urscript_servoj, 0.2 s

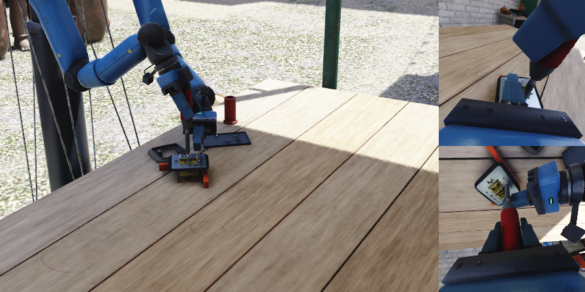R joints 2 17 107 6 -95 -9, 612 -210 181, 48 8 -87, -16 99 0, 38. L joints -29 28 48 81 -31 90, 628 -214 89, 47 -84 -28, -87 -49 0, 0. Torso joints 660. Base. Camera 1513 -1474 740, -50 77 -39, 84 53 -2
servoj([0.0280, 0.2956, 1.8706, 0.0973, -1.6601, -0.1619]) # right
rq_move(152) # right
servoj([-0.4997, 0.4922, 0.8418, 1.4169, -0.5379, 1.5783]) # left
rq_move(255) # left
set_torso([0.660])
set_base([0.000, 0.000, 0.0000])

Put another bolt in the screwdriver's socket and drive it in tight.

servoj([0.0262, 0.2953, 1.8654, 0.0965, -1.6534, -0.1611]) # right
rq_move(179) # right
servoj([-0.4996, 0.4934, 0.8398, 1.4168, -0.5379, 1.5781]) # left
set_base([0.000, 0.000, -0.0001])
